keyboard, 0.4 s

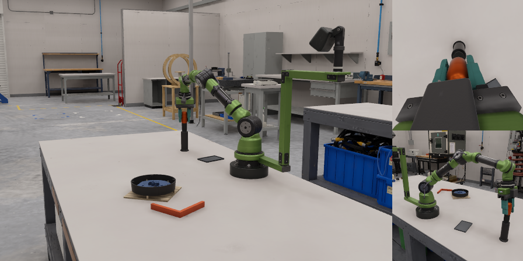R -66 338 2270, -3 98 17, 99 0 15, 36. Camera 513, 0 17 98, 100 0 0

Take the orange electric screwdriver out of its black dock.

> r26 w1 x36
